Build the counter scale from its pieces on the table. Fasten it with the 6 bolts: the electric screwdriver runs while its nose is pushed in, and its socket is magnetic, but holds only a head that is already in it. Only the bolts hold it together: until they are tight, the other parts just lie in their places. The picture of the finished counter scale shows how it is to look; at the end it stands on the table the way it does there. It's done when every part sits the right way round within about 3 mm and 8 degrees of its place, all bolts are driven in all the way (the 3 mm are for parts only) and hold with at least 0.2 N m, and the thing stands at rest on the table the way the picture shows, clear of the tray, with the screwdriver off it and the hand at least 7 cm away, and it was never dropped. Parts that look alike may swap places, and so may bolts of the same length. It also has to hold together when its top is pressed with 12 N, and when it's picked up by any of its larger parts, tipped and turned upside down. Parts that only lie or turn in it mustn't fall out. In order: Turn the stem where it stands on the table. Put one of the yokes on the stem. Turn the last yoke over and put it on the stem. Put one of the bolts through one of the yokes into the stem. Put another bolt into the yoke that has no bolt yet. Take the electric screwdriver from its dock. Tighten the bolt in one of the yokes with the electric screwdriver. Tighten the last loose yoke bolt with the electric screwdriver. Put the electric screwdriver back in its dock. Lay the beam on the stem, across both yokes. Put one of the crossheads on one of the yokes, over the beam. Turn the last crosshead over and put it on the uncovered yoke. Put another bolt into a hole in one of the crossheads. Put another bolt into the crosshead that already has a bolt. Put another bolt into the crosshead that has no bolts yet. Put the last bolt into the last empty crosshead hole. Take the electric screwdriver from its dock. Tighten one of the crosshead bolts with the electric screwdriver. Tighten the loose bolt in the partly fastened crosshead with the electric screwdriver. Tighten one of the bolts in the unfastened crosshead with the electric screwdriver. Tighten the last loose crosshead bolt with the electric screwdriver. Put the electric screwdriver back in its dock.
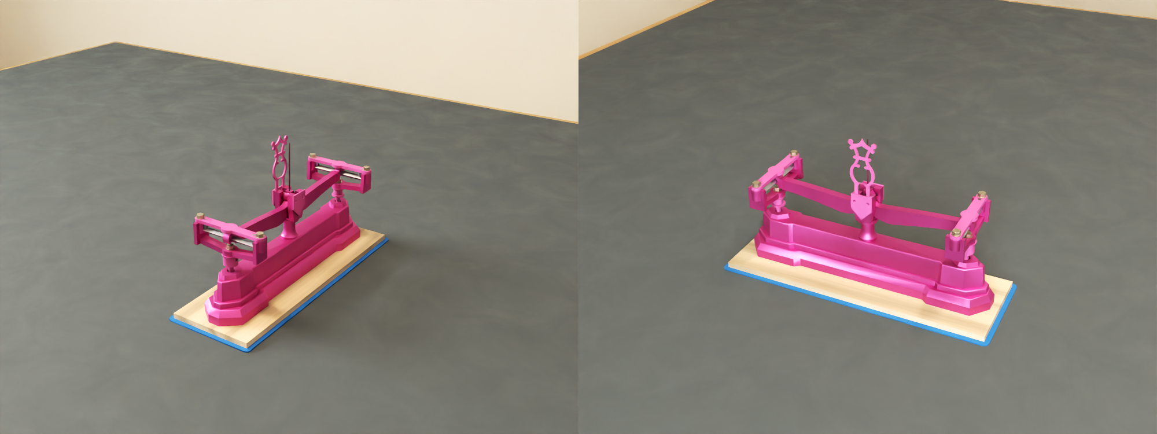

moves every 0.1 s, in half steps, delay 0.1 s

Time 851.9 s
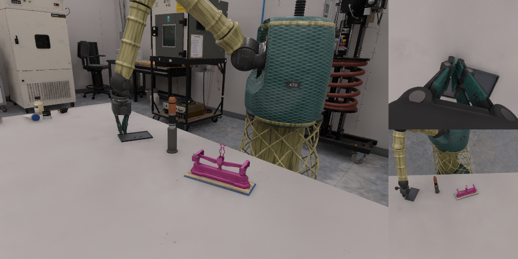C518 R411595537492598516589500546006e457426546

Re513500462
Re512500460
Re513500462
Re513502462
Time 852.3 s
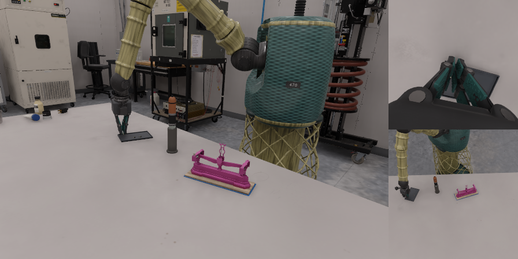C518 R411595537492598516589500546006e460426537

Re512504464
Re512502466
Re512504466
Re513504468
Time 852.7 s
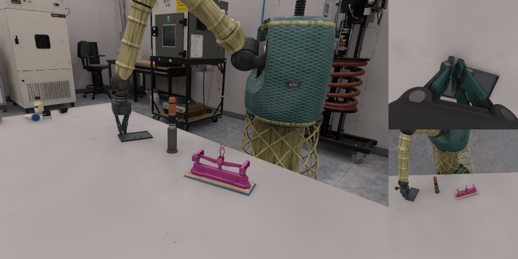C518 R411595537492598516589500546006e463427529

R503492495e514498474
R505486488499498502500
R510472475497496503500
R515456461495494505500
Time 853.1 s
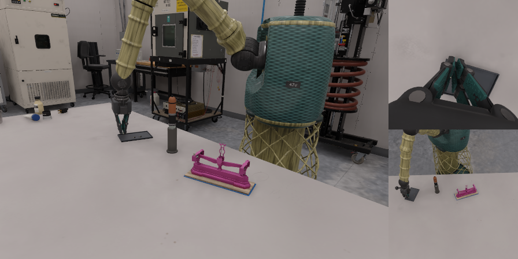C518 R412592535491599514588502548006e467425526

R520444448494492508500
R523436436490488509500
R521434429486486512500
R518438425485484512500
